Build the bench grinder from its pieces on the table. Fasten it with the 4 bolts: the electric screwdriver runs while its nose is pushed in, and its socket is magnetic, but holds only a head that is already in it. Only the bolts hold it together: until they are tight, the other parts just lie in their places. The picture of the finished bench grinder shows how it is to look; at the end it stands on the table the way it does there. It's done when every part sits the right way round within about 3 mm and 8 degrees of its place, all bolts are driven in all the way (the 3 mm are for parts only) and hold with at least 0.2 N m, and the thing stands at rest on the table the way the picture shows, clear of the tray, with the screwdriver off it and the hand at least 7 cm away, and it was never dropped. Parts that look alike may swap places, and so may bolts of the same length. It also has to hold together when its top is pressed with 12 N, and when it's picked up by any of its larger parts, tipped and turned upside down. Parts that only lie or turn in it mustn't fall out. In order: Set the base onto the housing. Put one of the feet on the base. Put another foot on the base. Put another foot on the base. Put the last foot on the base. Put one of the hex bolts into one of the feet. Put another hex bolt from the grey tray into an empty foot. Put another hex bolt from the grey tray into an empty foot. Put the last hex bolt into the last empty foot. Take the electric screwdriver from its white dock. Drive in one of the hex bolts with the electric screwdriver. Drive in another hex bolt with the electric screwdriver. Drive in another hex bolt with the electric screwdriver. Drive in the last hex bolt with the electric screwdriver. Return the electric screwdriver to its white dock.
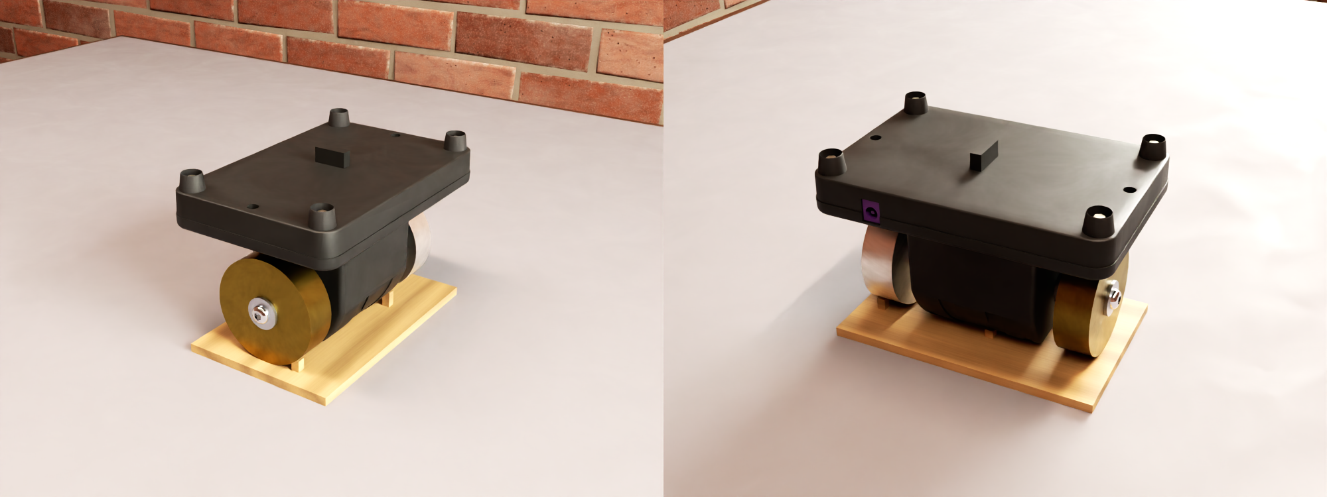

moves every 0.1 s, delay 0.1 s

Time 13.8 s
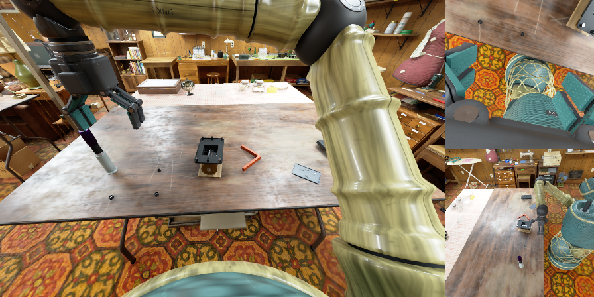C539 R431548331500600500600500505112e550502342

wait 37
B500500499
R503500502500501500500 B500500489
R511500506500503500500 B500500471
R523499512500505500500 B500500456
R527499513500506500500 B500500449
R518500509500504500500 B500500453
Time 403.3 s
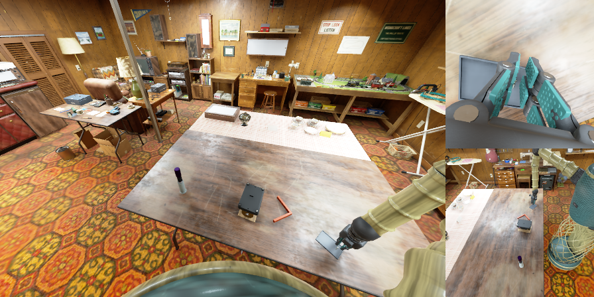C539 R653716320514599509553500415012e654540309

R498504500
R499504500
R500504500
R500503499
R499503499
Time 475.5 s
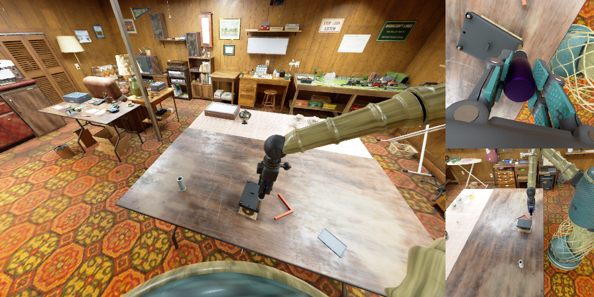C539 R546640352499600500481500402033e639516313

hold
R500504500
hold
R500504500
hold
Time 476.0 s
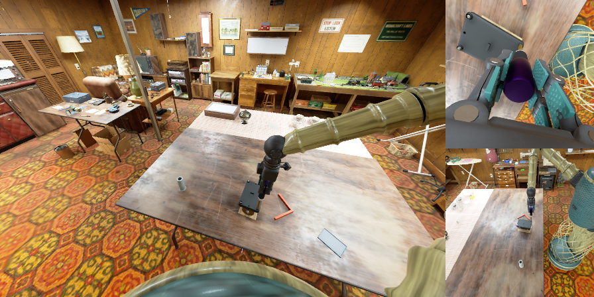C539 R546640353499600500481500402033e639517313

R500504499
R500504499
hold
R500504500
hold
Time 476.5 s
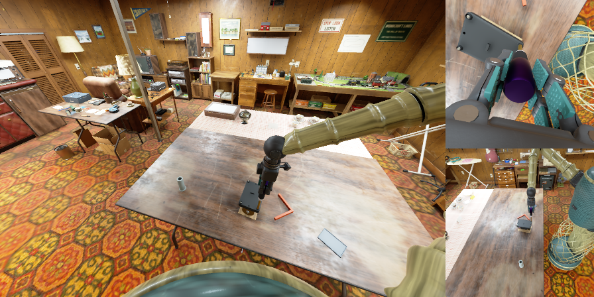C539 R546641352499600500481500402033e639517313

R501504500
hold
R500504500
hold
R500504500
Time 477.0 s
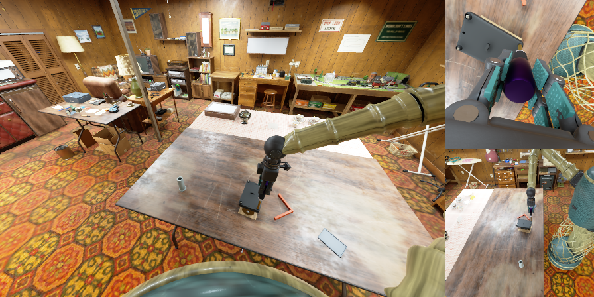C539 R546641353499600500481500402033e639517313

R500504499
R500504499
hold
R500504500
R500504500
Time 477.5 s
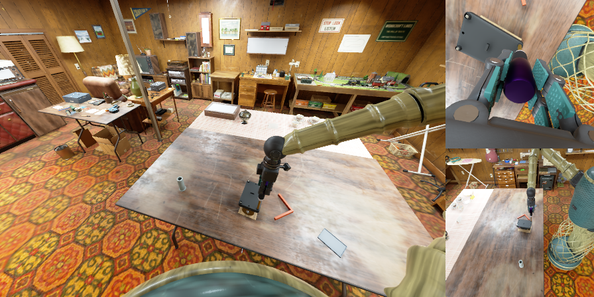C539 R546641352499600500481500402033e639517313

R500504500
hold
hold
hold
hold
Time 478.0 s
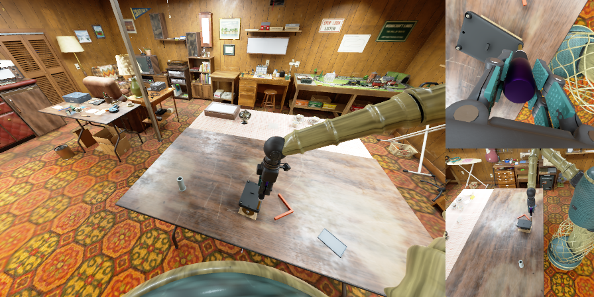C539 R546641352499600500482500402033e639517314

hold
hold
Re481479502
hold
hold
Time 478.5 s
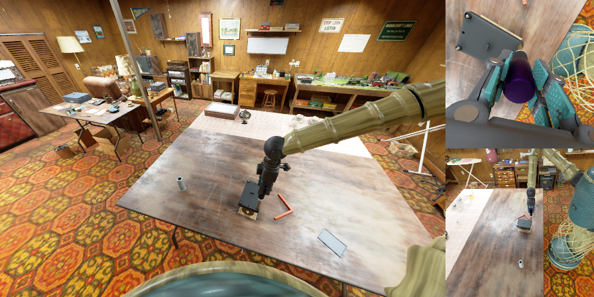C539 R546642353498600500481500402033e635512314

hold
hold
hold
hold
hold
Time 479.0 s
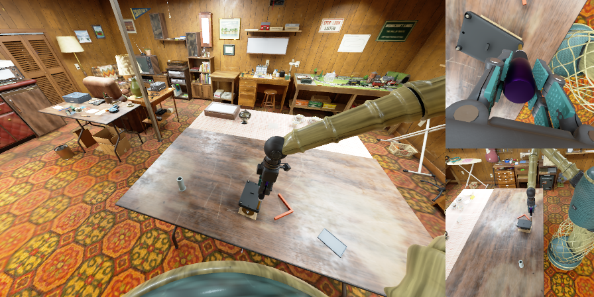C539 R546641352498600500481500402033e635511313

hold
hold
hold
hold
hold
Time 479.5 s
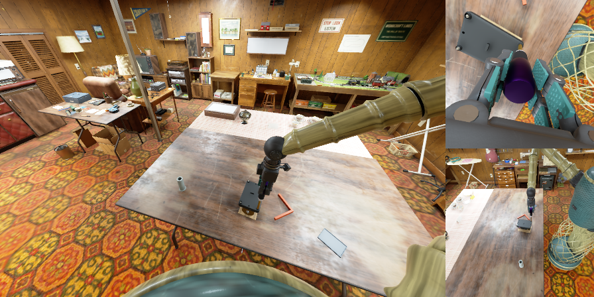C539 R546641352499600500481500402033e635511314

hold
hold
R501501500
R500497500
R500488500
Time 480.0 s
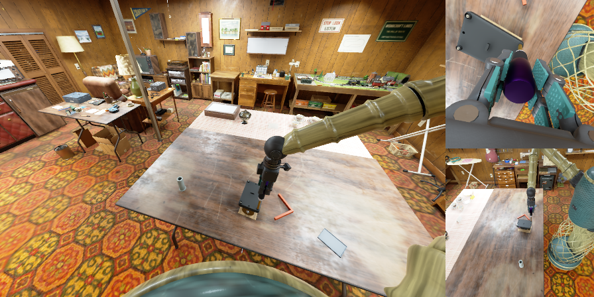C539 R546640352498600500481500402033e635511313

R500477500
R500466500
R499463499
R499468499
R499478500
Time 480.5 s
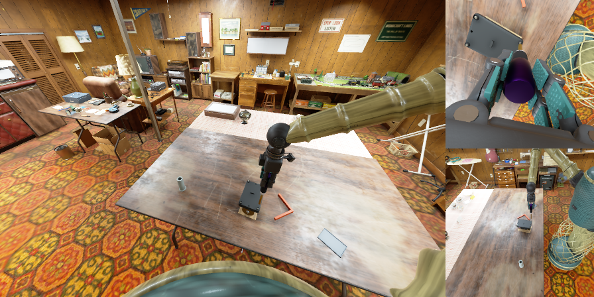C539 R546625352499600500481500402033e638506304

R499488501
hold
hold
hold
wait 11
R498499500 B500500504
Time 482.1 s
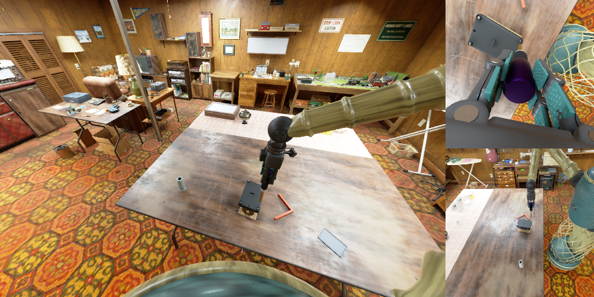C539 R546622352499600500481500402033e639505302

R493499501500499500500 B500500518
R481499505500496500500 B500500535
R470499510500494499500 B500500547
R471499509499495499500 B500500548
R484499503 B500500540
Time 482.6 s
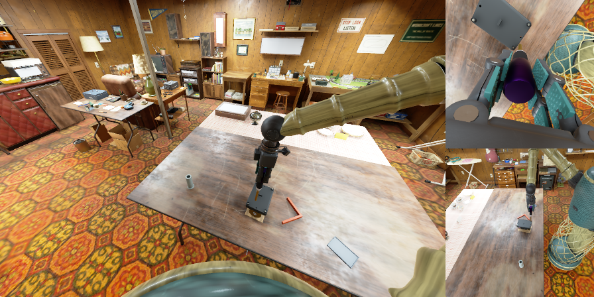C539 R537622355499600500487499401033e628503312

R506498496501501501500 B500500522
R525498491501504501500
R531498490501506501500
R522499493500505500500
R509499496
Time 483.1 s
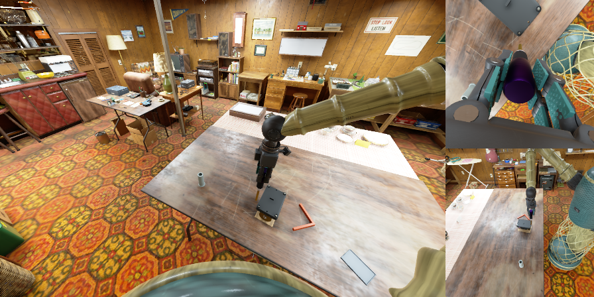C539 R544622353498600500482500402033e637505304

R502499499
hold
R501499499500501500500
R501499499
hold
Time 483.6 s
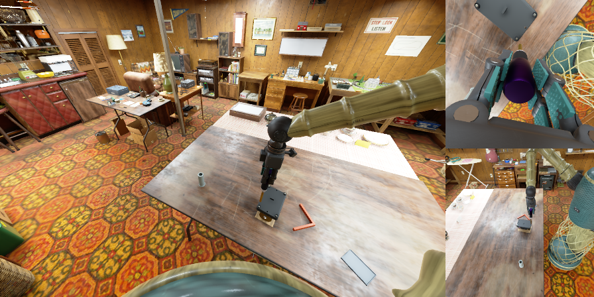C539 R546622352499600500480500402033e639505302

hold
hold
hold
hold
hold
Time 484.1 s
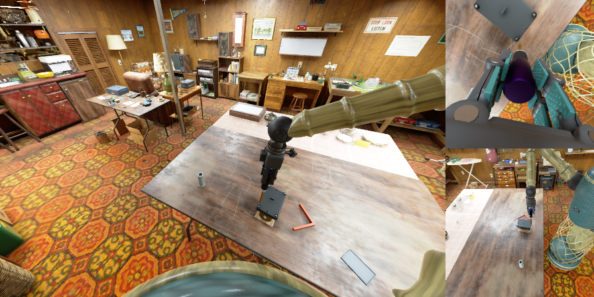C539 R546622352499600500480500402033e639505302

hold
hold
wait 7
R502499501
R506500503
R514501506500501500500
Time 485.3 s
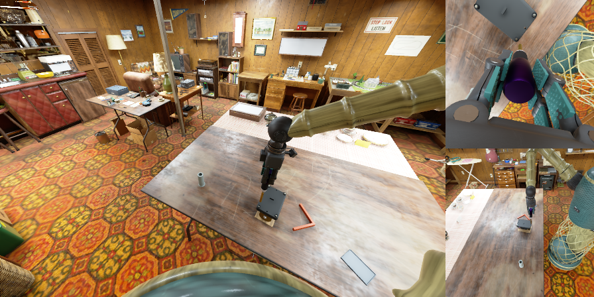C539 R547622353499600500480500402033e640506302

R524503510500502500500
R533504515500503500500
R539504520500504499500
R541506523500505499500
R542508522500505499500
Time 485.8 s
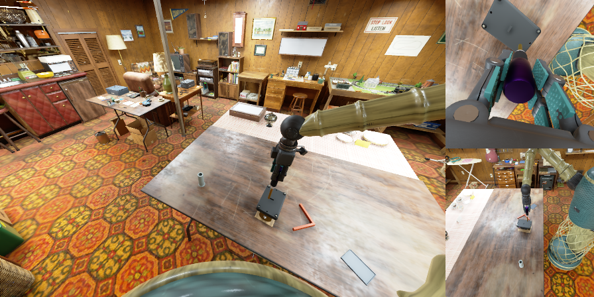C539 R563625361499600500475499403033e650514295

R542510520501505499500
R543511519501506499500
R541511517500505499500
R534510516500503499500
R524509513500502499500
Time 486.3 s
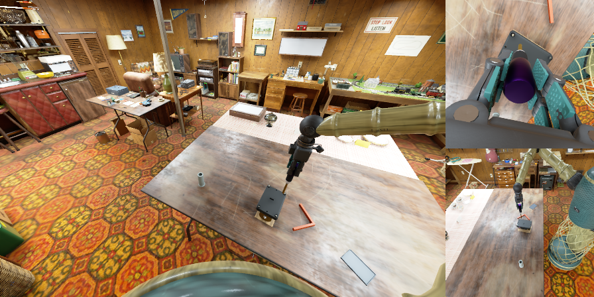C539 R586631371499600500466499406033e659523289

R513507507
R505505502
R501501500
hold
R499498500
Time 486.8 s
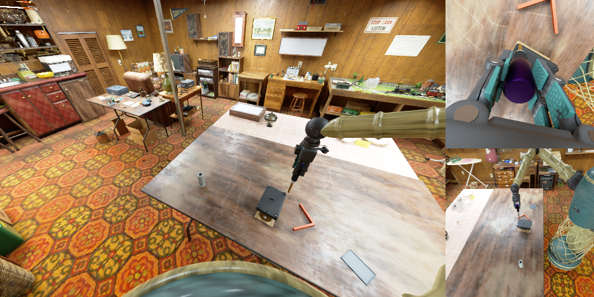C539 R592635374500600500465500406033e660524289

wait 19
R499499500
R497500500501500501500
R494502501
R493503501501500501500
R494503501
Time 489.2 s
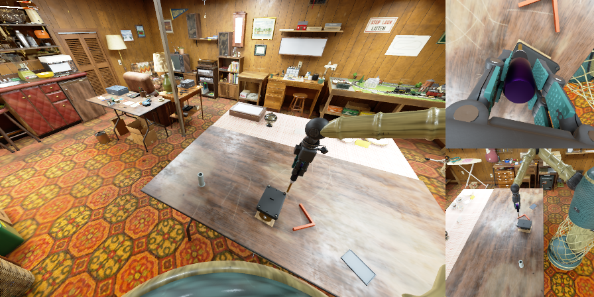C539 R591635375499600500465500406033e659525290

R496503500500500501500
R499502499
hold
hold
hold
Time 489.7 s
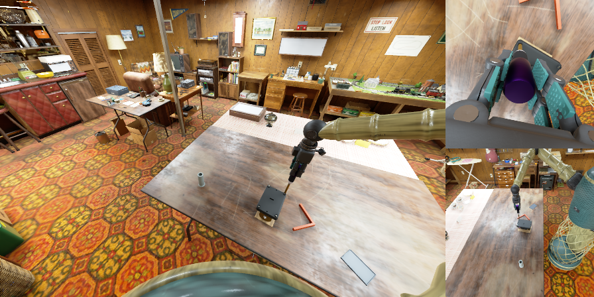C539 R590637375498600501465500406033e659526291

hold
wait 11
R499500500
R499503500
R499504500
R499504500
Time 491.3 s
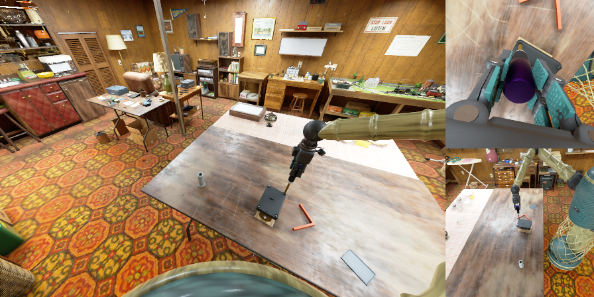C539 R590638375498600501465500406033e659526292

R500505501
hold
R499503500
R499504500
hold
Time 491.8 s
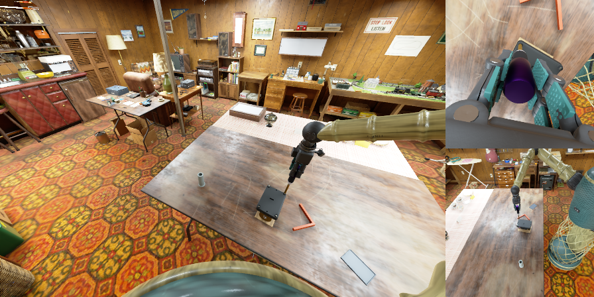C539 R590639375498600501465500406033e659526293

hold
R500504500
hold
R499504500
R499504500
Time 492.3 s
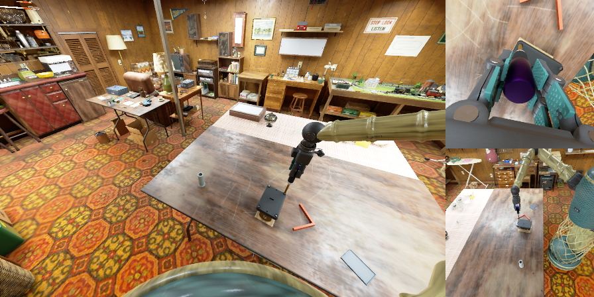C539 R590640375498600501465500406033e659526293

hold
R500504500
hold
R499505500
hold
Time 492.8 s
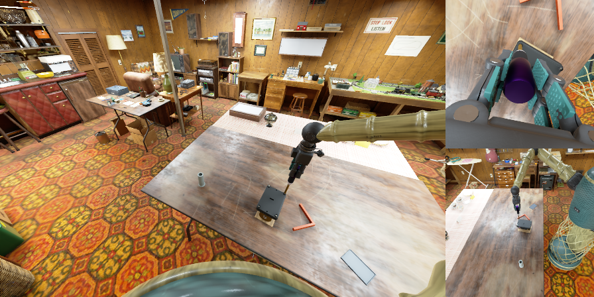C539 R590640376498600501465500406033e659526294

hold
hold
hold
hold
hold
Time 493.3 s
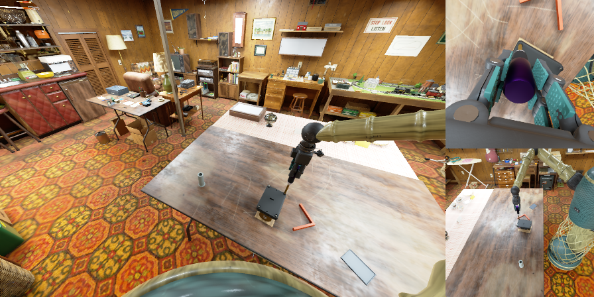C539 R590640376499600501465500406033e658526294

R500505500
hold
hold
hold
hold
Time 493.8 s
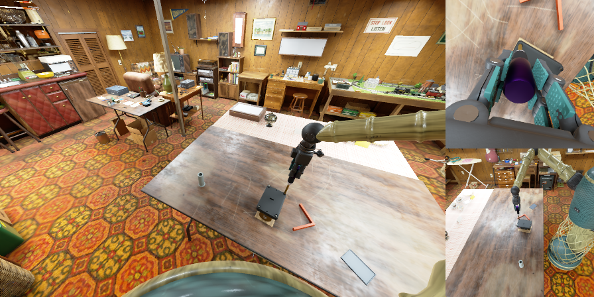C539 R590641376498600501465500406033e659526294

hold
hold
hold
R499505499
hold
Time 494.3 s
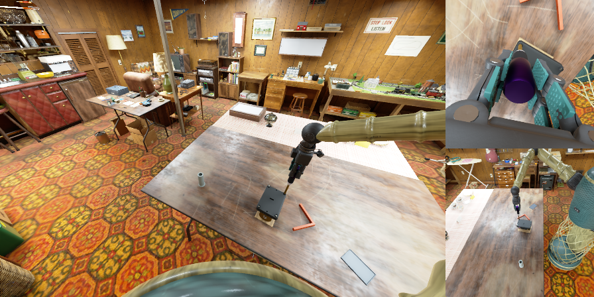C539 R590641376498600501465500406033e659526294

hold
R500504500
hold
R500505500
hold
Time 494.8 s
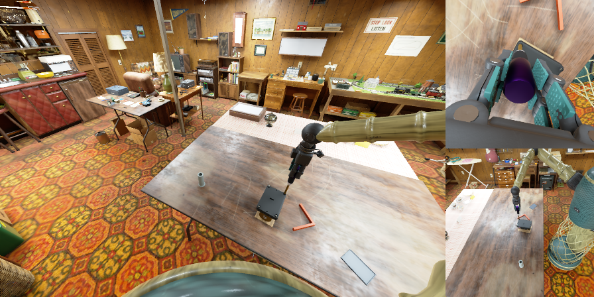C539 R590641375498600501465500406033e659526294

hold
hold
hold
hold
hold
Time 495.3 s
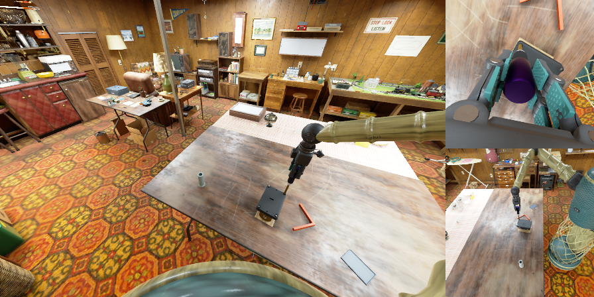C539 R590641375498600501465500406033e659526294

hold
R499505500
hold
hold
hold
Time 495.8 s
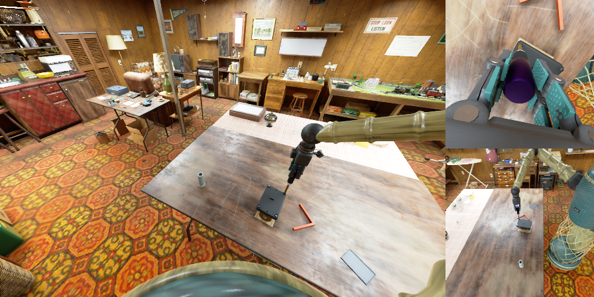C539 R590641376499600501465500406033e658526294

hold
hold
hold
hold
hold
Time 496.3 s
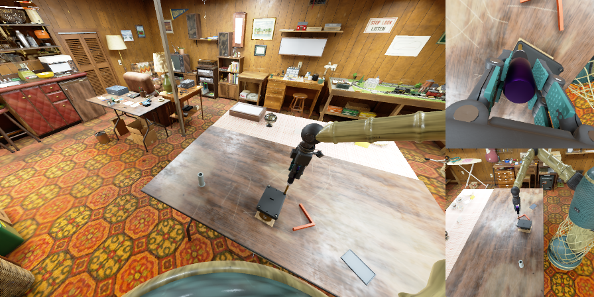C539 R590642375499600501466500406033e658526294

hold
hold
hold
hold
R500505500
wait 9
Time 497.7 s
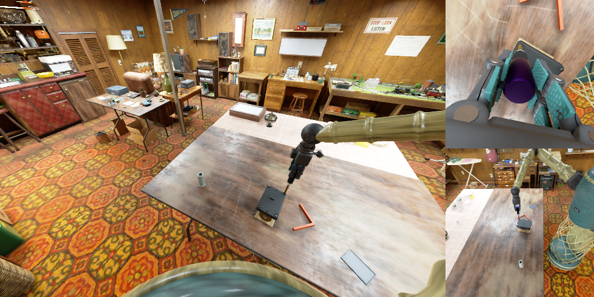C539 R590642376498600501465500406033e658526294

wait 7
R500503500
R500498500
R500489500
R499478500
R499467500
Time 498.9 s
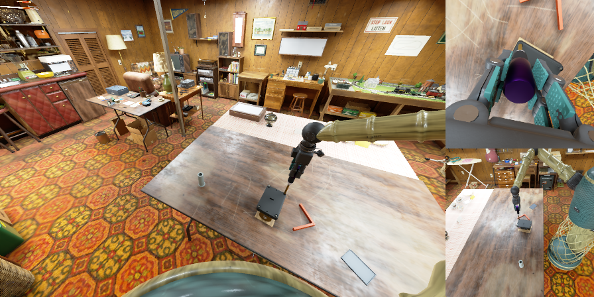C539 R590638375498600501465500406033e659525291

R499462499
R499466498
R499477499
R500487500
hold
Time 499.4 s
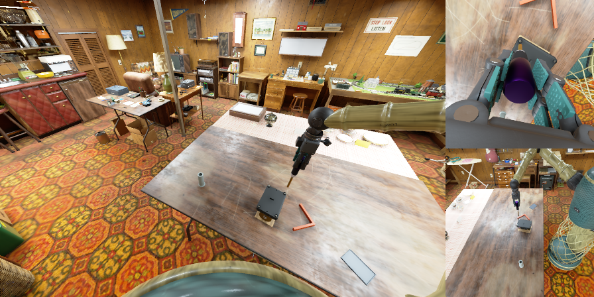C539 R590623375498600501465500406033e660522286

hold
hold
hold
hold
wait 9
B500500502
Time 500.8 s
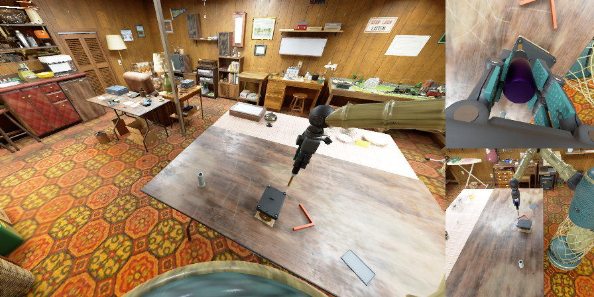C539 R590622375498600501465500406033e660522286

R494498503 B500500513
R482498509500497500500 B500500530
R468499517500494499500 B500500544
R462500518500494499500 B500500550
R471499511 B500500545
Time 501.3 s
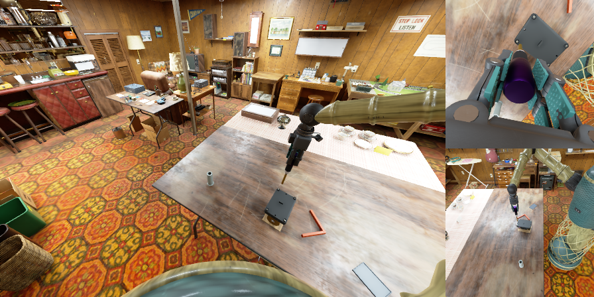C539 R580623380498600500470500405033e653518290

R492496499 B500500531
R517495488501502501500 B500500513
R536498481501505501500
R538502483500506501500
R521501491
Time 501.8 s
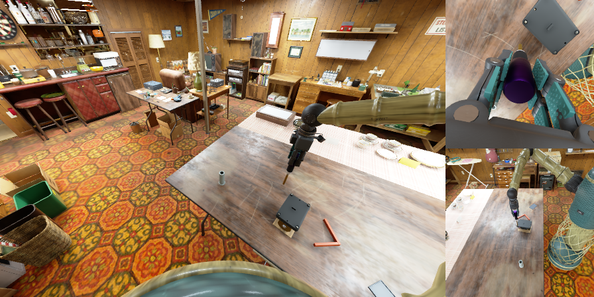C539 R587623377497600501466500406033e657521288

R503498497500502499500
R493496497
hold
hold
hold
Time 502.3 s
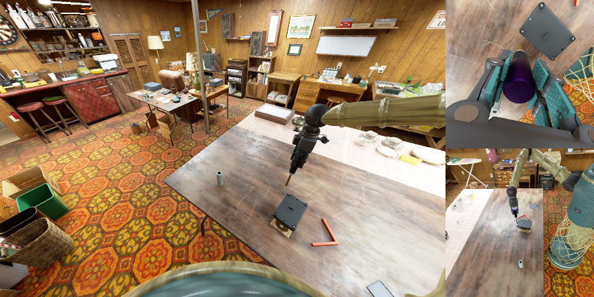C539 R584623375498600501464500407033e650519287

hold
R501500499
hold
hold
hold
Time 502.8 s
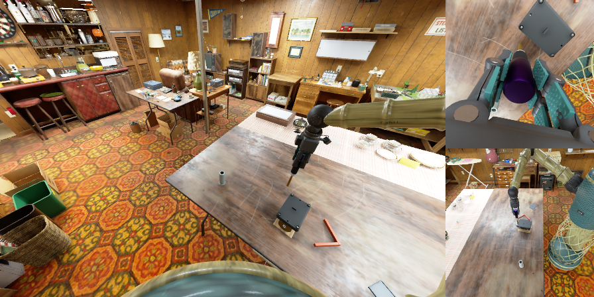C539 R590622375499600501464501407033e661521286

hold
hold
hold
hold
hold
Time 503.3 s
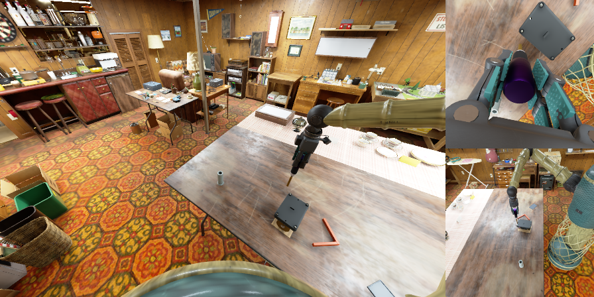C539 R587622375498600501464500407033e656521286

hold
hold
R504500500
hold
R503502500
